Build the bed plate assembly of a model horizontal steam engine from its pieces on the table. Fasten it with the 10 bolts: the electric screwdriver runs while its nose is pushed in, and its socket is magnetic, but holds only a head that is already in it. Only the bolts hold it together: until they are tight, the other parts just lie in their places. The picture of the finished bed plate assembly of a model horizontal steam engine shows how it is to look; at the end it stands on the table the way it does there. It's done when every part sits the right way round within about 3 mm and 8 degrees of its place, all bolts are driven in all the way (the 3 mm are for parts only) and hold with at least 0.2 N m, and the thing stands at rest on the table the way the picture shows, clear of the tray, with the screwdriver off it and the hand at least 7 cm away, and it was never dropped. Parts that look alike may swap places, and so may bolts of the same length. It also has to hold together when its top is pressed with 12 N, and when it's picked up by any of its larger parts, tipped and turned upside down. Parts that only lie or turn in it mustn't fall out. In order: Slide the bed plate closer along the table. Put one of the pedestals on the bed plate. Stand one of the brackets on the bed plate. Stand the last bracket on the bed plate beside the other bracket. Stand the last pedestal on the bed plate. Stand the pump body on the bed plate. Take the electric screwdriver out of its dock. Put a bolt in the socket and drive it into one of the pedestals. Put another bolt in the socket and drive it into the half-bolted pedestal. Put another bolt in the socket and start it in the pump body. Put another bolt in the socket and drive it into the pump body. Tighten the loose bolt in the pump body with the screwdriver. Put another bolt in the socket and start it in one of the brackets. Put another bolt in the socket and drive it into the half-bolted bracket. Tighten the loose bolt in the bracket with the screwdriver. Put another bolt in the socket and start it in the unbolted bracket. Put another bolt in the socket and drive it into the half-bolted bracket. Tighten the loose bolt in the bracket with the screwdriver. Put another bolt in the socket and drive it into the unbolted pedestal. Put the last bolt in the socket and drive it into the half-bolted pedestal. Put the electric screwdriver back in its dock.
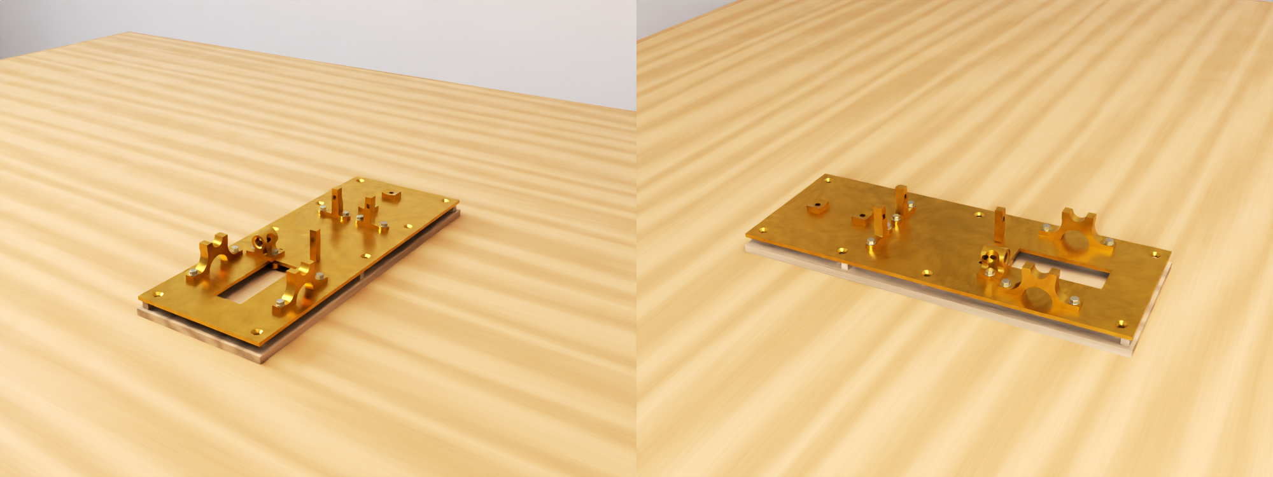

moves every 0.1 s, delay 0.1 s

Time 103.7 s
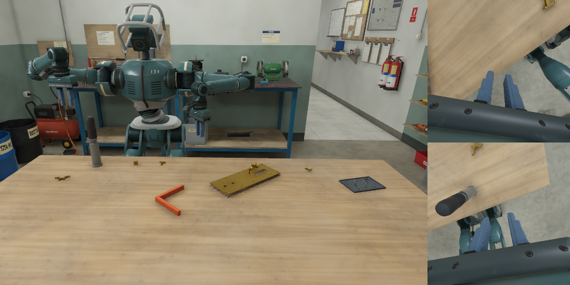C521 R335578562500600498402500520032e280545611 L484613563500600501439499579020e540559612

L516504498498494502500
L527505497496490504500
L537507496494486505500
L544509495493483506500
L548510494493481506500
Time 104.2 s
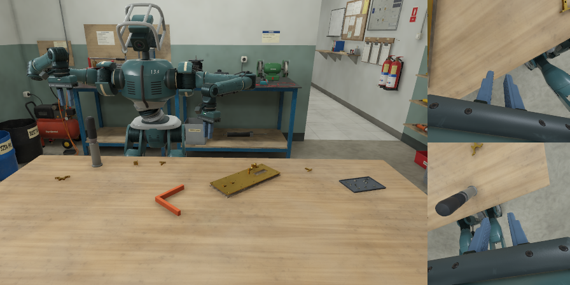C521 R335578562500600498402500520032e280545611 L495616561495600495428500569020e543559624

L550509494492481506500
L551508494491480505500
L551508495490480504500
L551507496490480504500e496502528
L551507495490480503500
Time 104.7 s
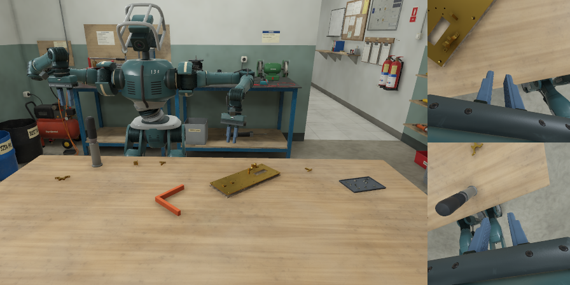C521 R335578562500600498402500520032e280546610 L525621558490596474406499535020e543559648

L551507492489479502500
L551508491489479501500
L552508491489479500500e499503506
Re499496501 L553507492489479499500
L555505493488479498500e500503500
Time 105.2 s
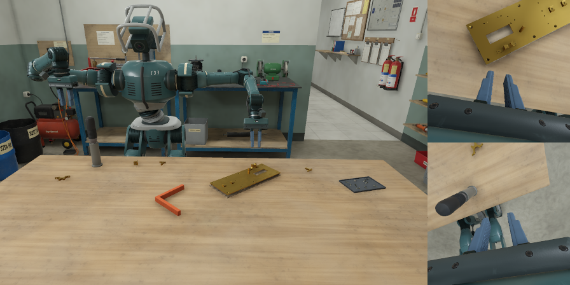C521 R335578562500600498402500520032e280546610 L554626554501588453400499496020e542559652

Re499498501 L555505493488478497500
L554507492489478497500e502506492
Re500497501 L553508491490479496500
L551513491490480495500
L545513493491482495500
